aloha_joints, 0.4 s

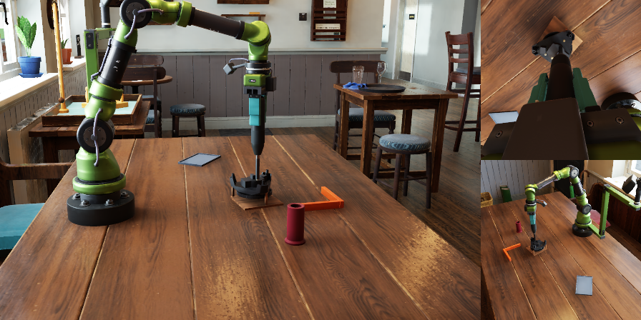R joints -3 16 3 90 -27 89 7, 415 42 234, 0 0 -100, -45 -89 0, 36. Camera 201 -1313 489, 12 96 -26, 99 -12 0
[-0.055, 0.272, 0.057, 1.565, -0.474, 1.550, 0.130, 0.39]

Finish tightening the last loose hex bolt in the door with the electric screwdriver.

[-0.054, 0.277, 0.057, 1.575, -0.466, 1.533, 0.133, 0.00]
